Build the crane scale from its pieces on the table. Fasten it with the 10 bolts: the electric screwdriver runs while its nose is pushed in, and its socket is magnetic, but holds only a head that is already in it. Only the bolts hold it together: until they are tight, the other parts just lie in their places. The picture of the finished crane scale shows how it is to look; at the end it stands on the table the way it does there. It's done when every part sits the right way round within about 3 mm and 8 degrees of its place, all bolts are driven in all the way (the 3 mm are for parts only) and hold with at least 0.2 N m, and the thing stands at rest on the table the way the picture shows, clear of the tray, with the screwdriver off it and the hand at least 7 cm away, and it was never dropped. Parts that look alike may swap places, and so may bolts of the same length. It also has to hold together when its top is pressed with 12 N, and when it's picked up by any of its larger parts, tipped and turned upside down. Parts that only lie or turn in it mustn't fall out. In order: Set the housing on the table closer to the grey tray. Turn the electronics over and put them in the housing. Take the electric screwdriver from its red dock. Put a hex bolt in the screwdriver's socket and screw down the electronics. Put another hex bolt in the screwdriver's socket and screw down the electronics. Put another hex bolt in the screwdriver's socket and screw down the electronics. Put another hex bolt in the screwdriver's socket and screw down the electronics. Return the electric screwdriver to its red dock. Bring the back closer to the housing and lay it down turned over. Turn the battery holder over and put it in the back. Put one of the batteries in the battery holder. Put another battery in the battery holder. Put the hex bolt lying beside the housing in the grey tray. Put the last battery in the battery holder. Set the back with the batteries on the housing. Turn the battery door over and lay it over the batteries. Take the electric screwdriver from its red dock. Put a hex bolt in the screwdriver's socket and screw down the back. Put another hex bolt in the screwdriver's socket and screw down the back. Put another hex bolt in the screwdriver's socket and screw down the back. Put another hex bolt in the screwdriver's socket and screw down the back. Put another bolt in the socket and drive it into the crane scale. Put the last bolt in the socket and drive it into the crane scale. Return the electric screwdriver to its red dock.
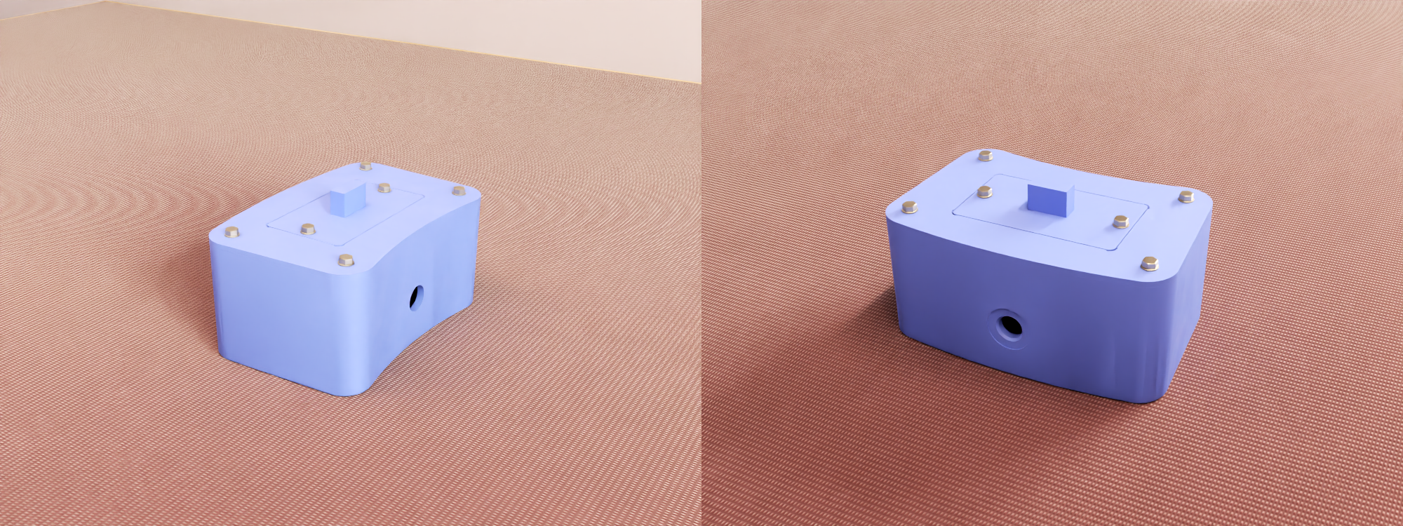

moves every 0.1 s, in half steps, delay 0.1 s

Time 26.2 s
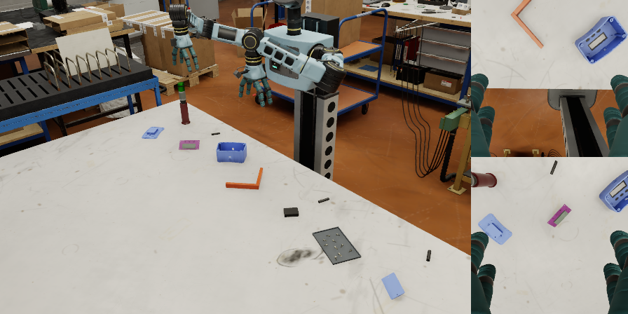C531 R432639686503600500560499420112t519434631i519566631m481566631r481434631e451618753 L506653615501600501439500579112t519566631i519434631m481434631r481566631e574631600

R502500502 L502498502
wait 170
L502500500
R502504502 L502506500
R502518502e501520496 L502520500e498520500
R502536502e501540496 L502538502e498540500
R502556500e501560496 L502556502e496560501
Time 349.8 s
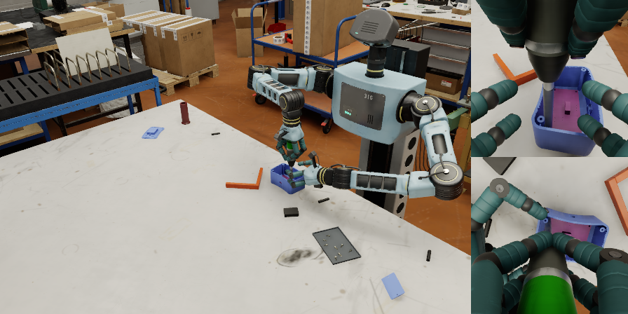C531 R537695573498600499426499568000t521496626i519508628m481510629r481487630e512645645 L538711571434531569572500569054t519535618i519465618m481465618r481535618e643682503

hold
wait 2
R500498500
hold
R502500500
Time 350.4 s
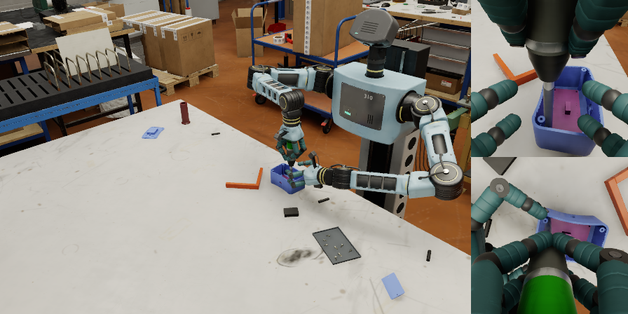C531 R537695573498600499426499568000t521496626i519508628m481510629r481487630e512645645 L538711571434531569572500569054t519535618i519465618m481465618r481535618e643682503

R504500501
hold
R504500503
R501500504
hold
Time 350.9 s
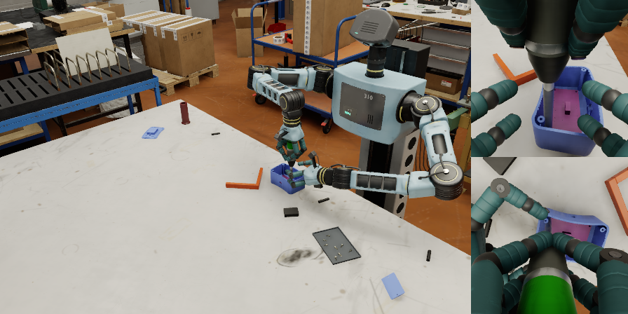C531 R537695573497600499426499568000t521496626i519508628m481510629r481487630e512645645 L538711571434531569572500569054t519535618i519465618m481465618r481535618e643682503

R497500504
R498498502
hold
R498498498
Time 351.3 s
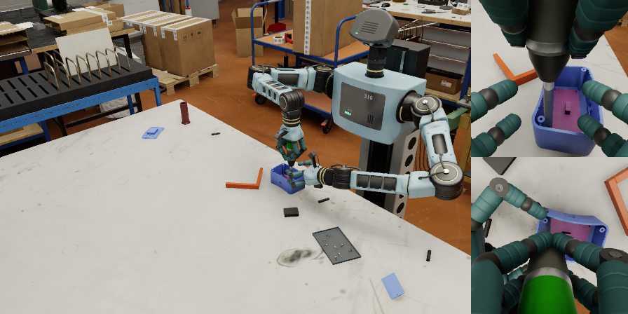C531 R537695574498600499426499567000t521496626i519508628m481510629r481487630e512645646 L538711571434531569572500569054t519535618i519465618m481465618r481535618e643682503

R500498498
R504498499
hold
R506498501
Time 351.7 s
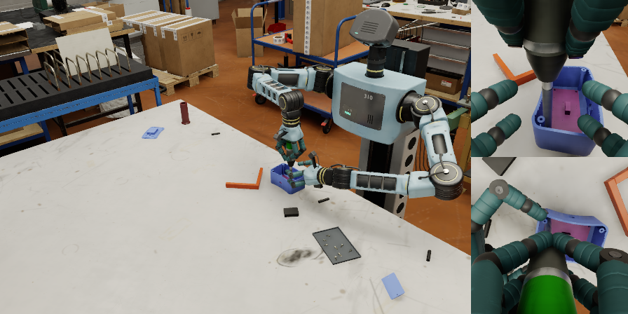C531 R536695573498600499426499568000t521496626i519508628m481510629r481487630e512645645 L538711571434531569572500569054t519535618i519465618m481465618r481535618e643682503

R506498503
R505498505
R501500506
R499498506
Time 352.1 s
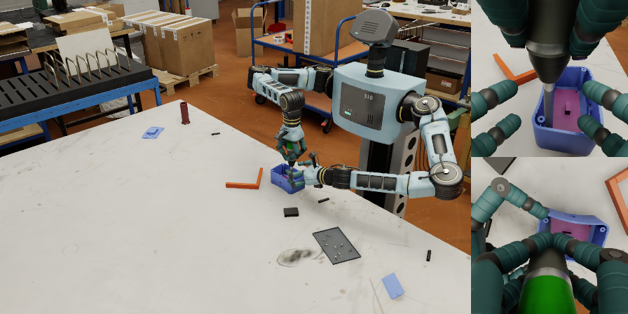C531 R537695573497600499426499568000t521496626i519508628m481510629r481487630e512645645 L538711571434531569572500569054t519535618i519465618m481465618r481535618e643682503

R495498503
R496500501
R496500497
R499498496
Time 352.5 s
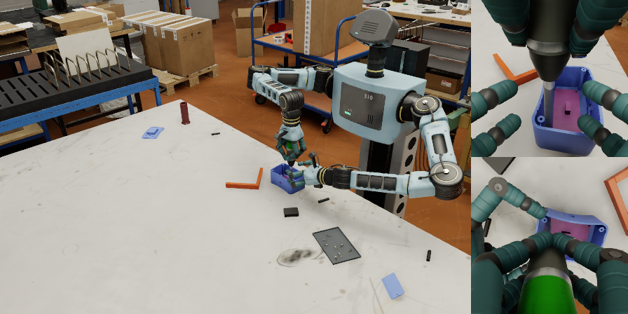C531 R536695574498600499426499567000t521496626i519508628m481510629r481487630e512645646 L538711571434531569572500569054t519535618i519465618m481465618r481535618e643682503

R503498496
R505498497
R506498499
R504498503
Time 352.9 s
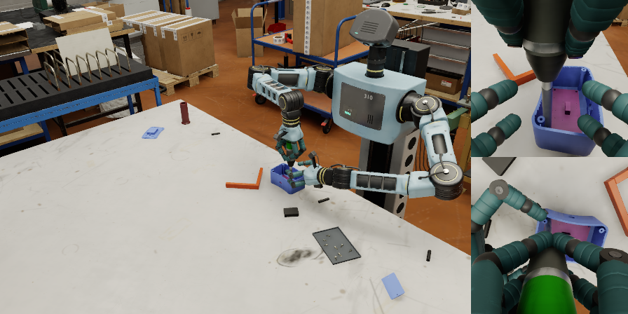C531 R536695573498600500426499568000t521497626i519508628m481510629r481487630e512645645 L538711571434531569572500569054t519535618i519465618m481465618r481535618e643682503

hold
hold
hold
hold
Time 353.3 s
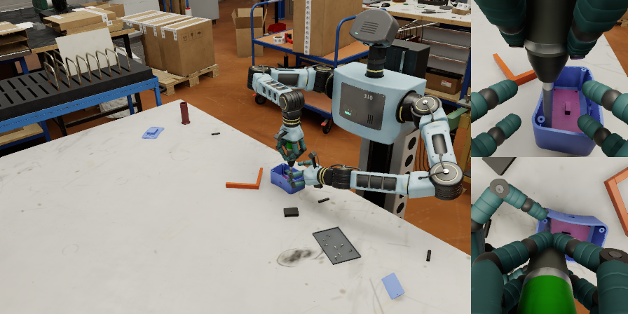C531 R537695573497600499426498568000t521497626i519508628m481510629r481487630e512645645 L538711571434531569572500569054t519535618i519465618m481465618r481535618e643682503

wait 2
Re496562491
hold
R500500500
R500500498
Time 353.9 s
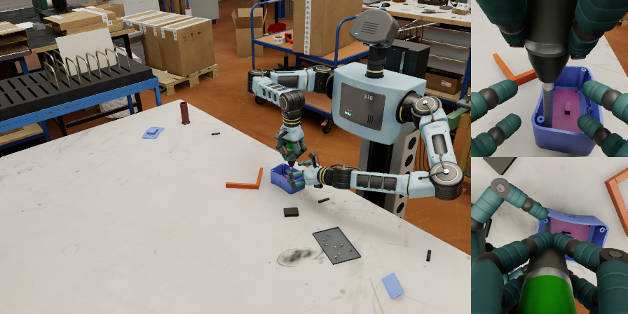C531 R537695573498600499426499567000t521497626i519508628m481510629r481487630e512650644 L538712571434531569572500569054t519535618i519465618m481465618r481535618e643682503

R504500499
hold
R506500501
R505500505
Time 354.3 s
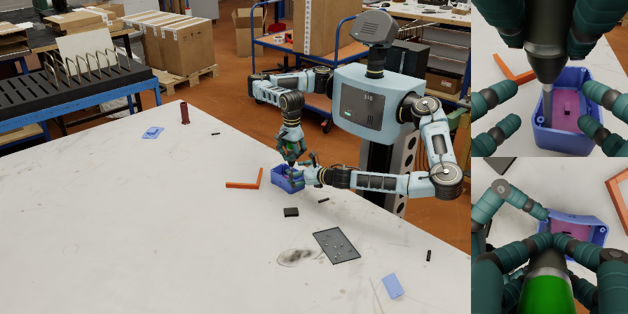C531 R537695573498600500426498568000t521497626i519508628m481510629r481487630e512652644 L538711571434531569572500569054t519535618i519465618m481465618r481535618e643682503

R503498507
hold
R499498506m500471480
R497498506
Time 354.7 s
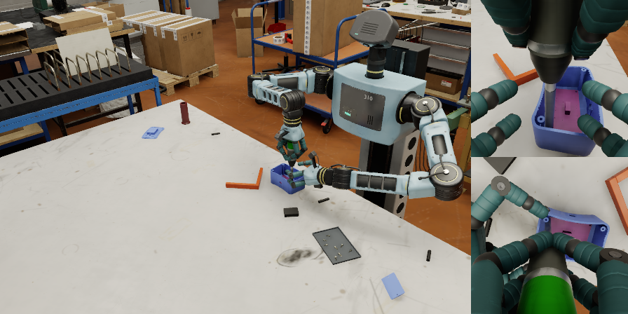C531 R537695573497600499426499567000t521497626i519508628m481510629r481487630e511652644 L538712571434531569572500569054t519535618i519465618m481465618r481535618e643682503

R495500503
R496498501i500472481
R496498499
R496498497
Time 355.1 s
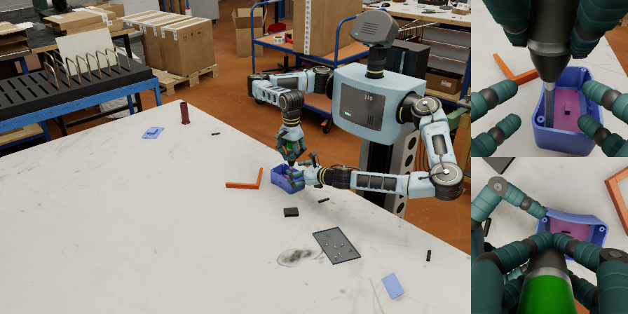C531 R537695574498600499426499568000t521497626i519508628m481510629r481487630e511653645 L538711571434531569572500569054t519535618i519465618m481465618r481535618e643682503

R499498496
R501498496
R505498497
R507498497
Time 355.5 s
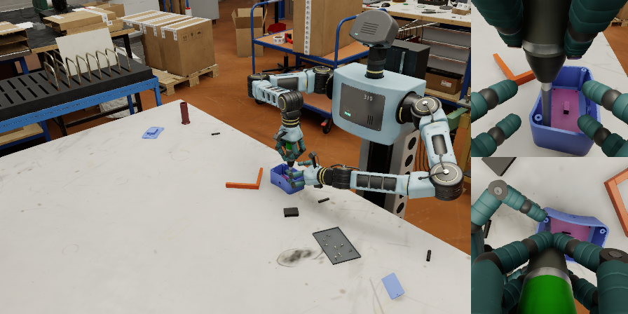C531 R536696573498600499426499568000t521497626i519508628m481510629r481487630e511653644 L538711571434531569572500569054t519535618i519465618m481465618r481535618e643682503

R508500500
R508500502
R507498505
R507498507
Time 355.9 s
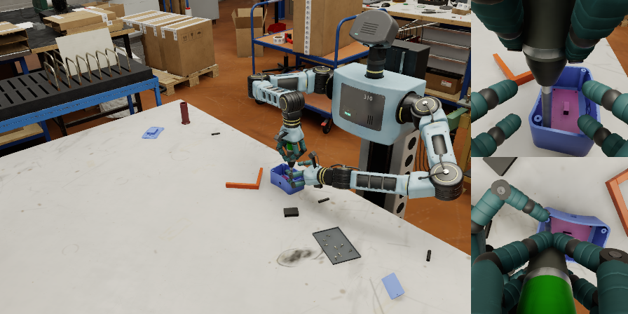C531 R537696573497600500426498568000t521497626i519508628m481510629r481487630e512653643 L538711571434531569572500569054t519535618i519465618m481465618r481535618e643682503

R502498509
R500498508
R497498507
R497500507
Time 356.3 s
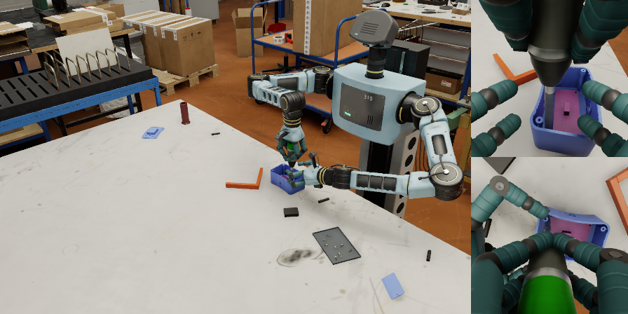C531 R537696574497600499426499568000t521497626i519508628m481509629r481487630e511653644 L538711571434531569572500569054t519535618i519465618m481465618r481535618e643682503

R495500503
R496500501
R498500498
R503500496
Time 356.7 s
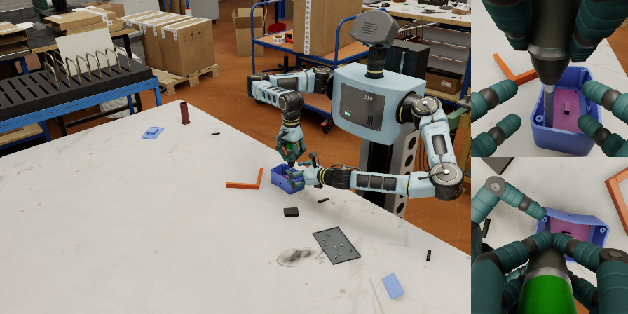C531 R536696574498600499426499568000t521497626i519508628m481509629r481487630e511653645 L538711571434531569572500569054t519535618i519465618m481465618r481535618e643682503

hold
Rt498511493
hold
hold
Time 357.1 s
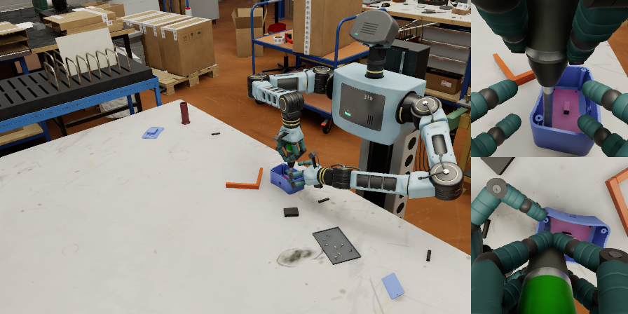C531 R537697573498600499426499568000t521497626i519508628m481509629r481487630e511653644 L538711571434531569572500569054t519535618i519465618m481465618r481535618e643682503

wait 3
R502502502
R502508502
R502514502
R502518500
R502520500
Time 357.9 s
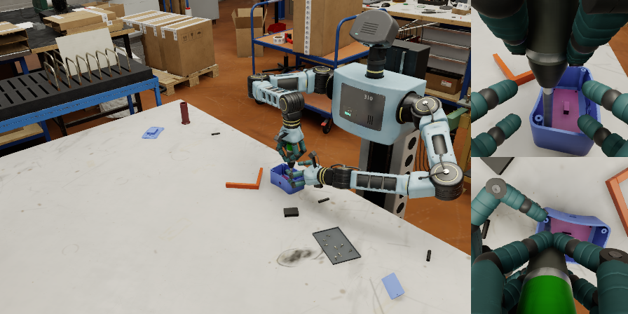C531 R537697574497600499426498568000t521497625i519508628m481509629r481487630e511653644 L538711571434531569572500569054t519535618i519465618m481465618r481535618e643682503

R502520500
R502522500
R500524500
hold
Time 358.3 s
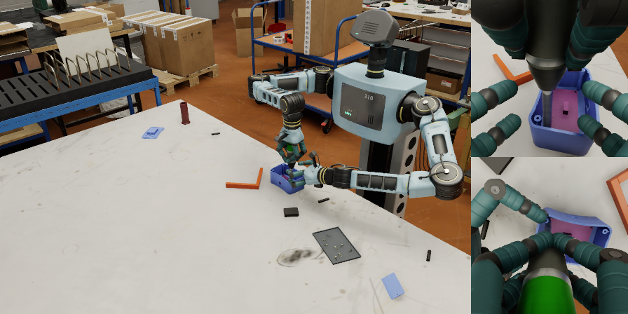C531 R537698574497600499426498568000t521497625i519508628m481509628r481487630e511654644 L538711571434531569572500569054t519535618i519465618m481465618r481535618e643682503

R500526500i500472480r500534477
Rt497511493
Rm500471479
Ri500471480m500470479
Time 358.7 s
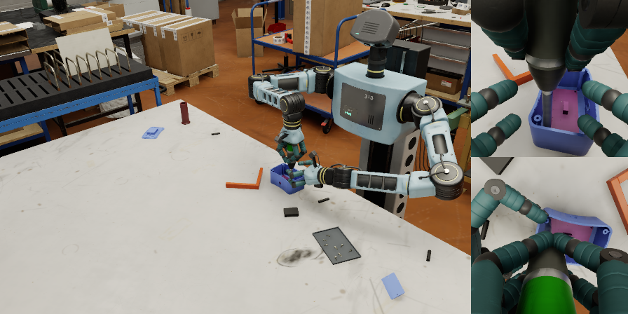C531 R537698573497600499426498568000t521497625i519508628m481509628r481487630e511654644 L538711571434531569572500569054t519535618i519465618m481465618r481535618e643682503

R500526502t498512493r500535477
hold
hold
hold
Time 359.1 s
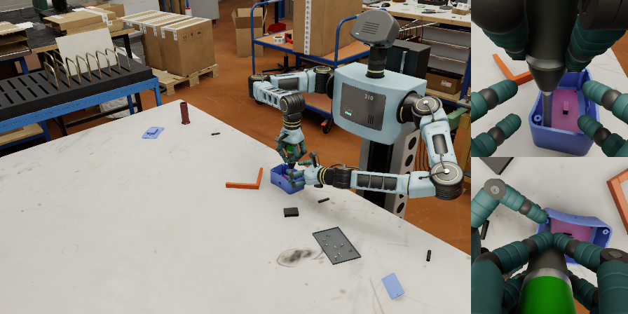C531 R537698574497600499426498568000t521497625i519508628m481509628r481487630e511654644 L538711571434531569572500569054t519535618i519465618m481465618r481535618e643682503

hold
hold
R500526500
hold
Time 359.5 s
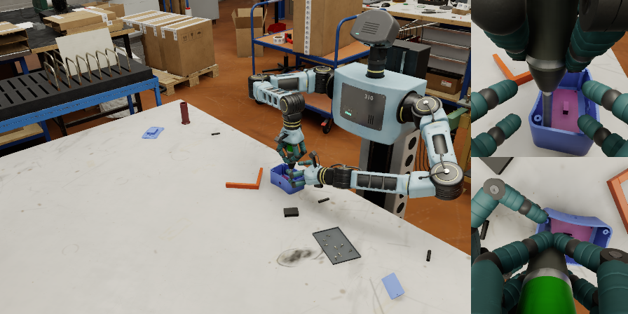C531 R537698574497600499426498567000t521497625i519508628m481509628r481487630e511654644 L538711571434531569572500569054t519535618i519465618m481465618r481535618e643682503

hold
hold
hold
R500526502
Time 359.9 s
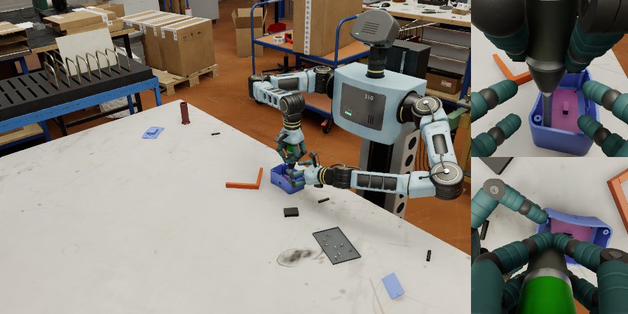C531 R537698573497600499426498568000t521497625i519508628m481509628r481487630e511654644 L538711571434531569572500569054t519535618i519465618m481465618r481535618e643682503

hold
hold
R500526500
hold
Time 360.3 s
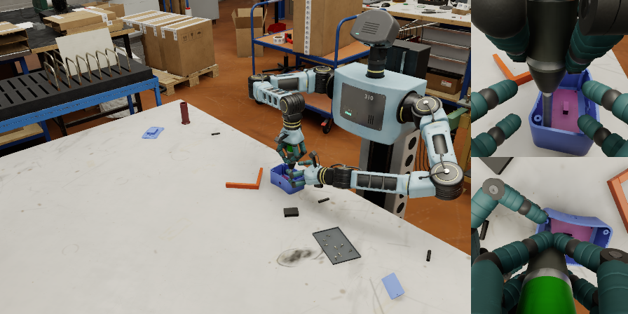C531 R537698574497600499426498567000t521497625i519508628m481509628r481487630e511654644 L538711571434531569572500569054t519535618i519465618m481465618r481535618e643682503

R500526500
hold
hold
R500526502
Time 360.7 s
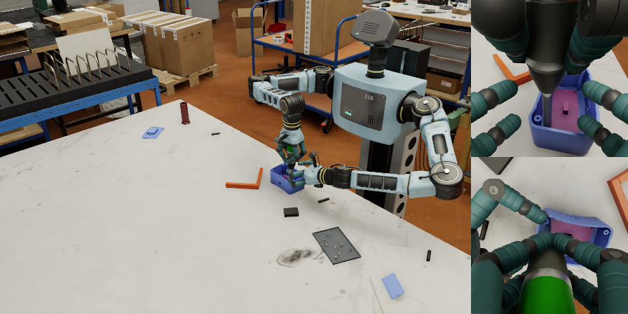C531 R537699573497600499426498568000t521497625i519508628m481509628r481487630e511654644 L538711571434531569572500569054t519535618i519465618m481465618r481535618e643682503

hold
hold
R500528500
hold
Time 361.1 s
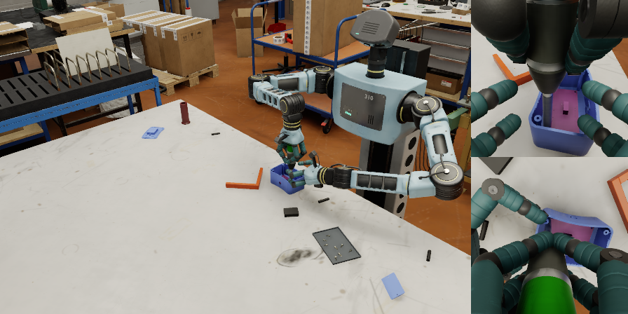C531 R537699574497600499426498567000t521497625i519508628m481509628r481487630e511654644 L538711571434531569572500569054t519535618i519465618m481465618r481535618e643682503

R500526500
hold
hold
hold
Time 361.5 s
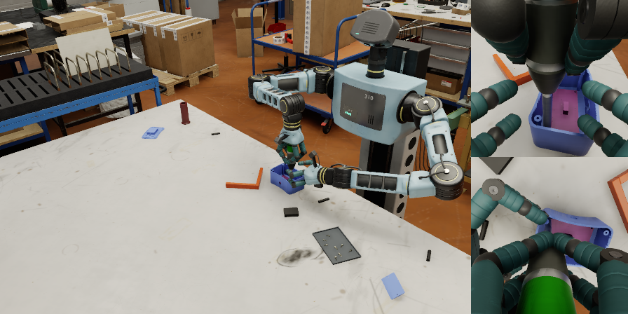C531 R537699573497600499426498567000t521497625i519508628m481509628r481487629e511654644 L538711571434531569572500569054t519535618i519465618m481465618r481535618e643682503

hold
hold
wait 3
Re503564496
hold
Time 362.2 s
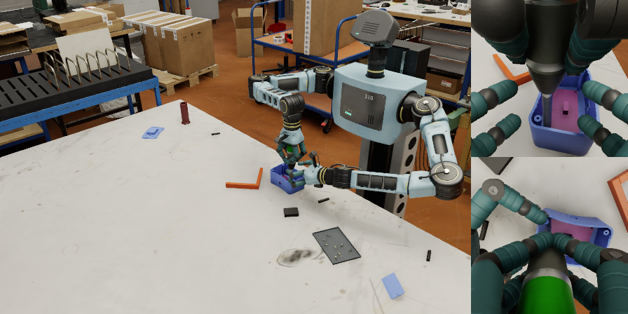C531 R537699573497600499426498568000t521497625i519508628m481509628r481487629e511654644 L538711571434531569572500569054t519535618i519465618m481465618r481535618e643682503

hold
hold
hold
hold
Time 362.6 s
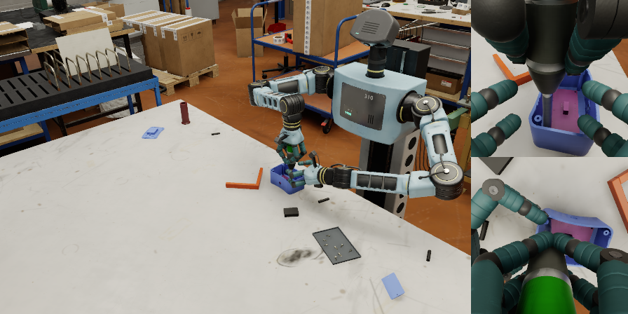C531 R537699573497600499426498567000t521497625i519508628m481509628r481487629e512661643 L538711571434531569572500569054t519535618i519465618m481465618r481535618e643682503

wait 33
L500500498
R500516500 L512496488493500495500
R502506500e500490502 L527490475487500485500
R502500498 L545484456473496470500
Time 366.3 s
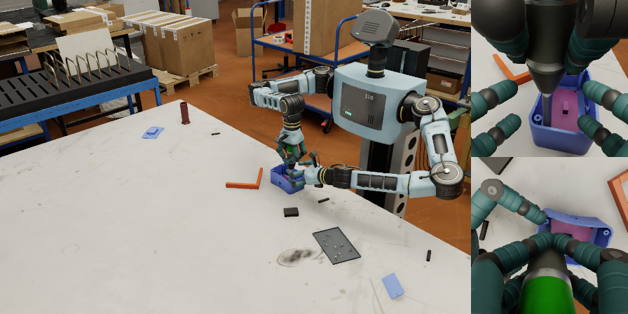C531 R537699573497600499426498567000t521497625i519508628m481509628r481487630e512661643 L539711571434532569572500569054t519535618i519465618m481465618r481535618e643681503

R502494498e498476502 L560480440460490454500t500493495i500506495m500507495r500493495
R502494500 L571482430447476437500t500489491i500511491m500511491r500489491
R502494502 L572488422440460423500t500489492m500510492r500490492
R498496508492500498500 L558494420450442419500t500491496i500509495m500509495r500491495
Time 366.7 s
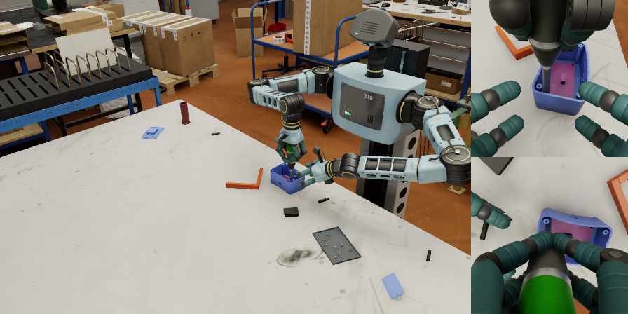C531 R537698573497600500426498567000t521497625i519508628m481509628r481487630e512658643 L547709563442556558570498572043t519529613i519470614m481470614r481530614e647662498

R495496517487500495500 L544502421472426423500t500490499i500509498m500509498r500491498
R490496531476500489500 L525506425499410433500t500488500i500511499m500510499r500490499e475448505
R485496544466500485500 L509508432519400443500t500499499i500502499m500502499r500498499
R481500553459500482500 L500510437530392451500t500497498i500506497m500506497r500494497
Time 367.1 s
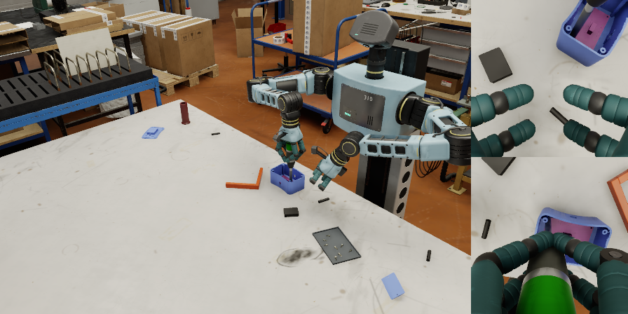C531 R536698575499600494426503567000t521497625i519508628m481509628r481487630e511658648 L555710549457586528537489592019t519516609i519481609m481481609r481519609e646648498

R478508559455500479500r500534477 L497514440535388456500t500495496i500509495m500509495r500491495
R477512557457500479500 L495514440534384460500t500492496i500511494m500512494r500488494
R480514553459500480500 L493514440534382462500i500508496m500508496e485494503
R483512544466500485500 L493514440532382463500t500496499i500505498m500506498r500494498
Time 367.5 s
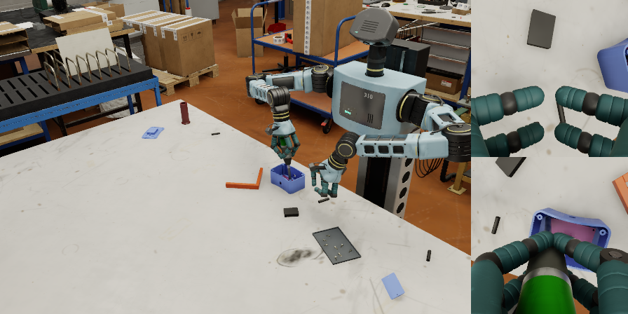C531 R533698582508596474427524565000t521497625i519508628m481509628r481487630e511662671 L555711540466591521481471594008t519512607i519488606m481488606r481512606e644646498

R489508535474502489500 L493512440529382465500t500497500i500504500
R491492527 L493514442527380467500t500503504i500496505m500496505r500504505
R489474524493500497500 L493516442524380470500i500495505r500505505e475492505
R487452524500500498500 L493518442522378472500m500496504
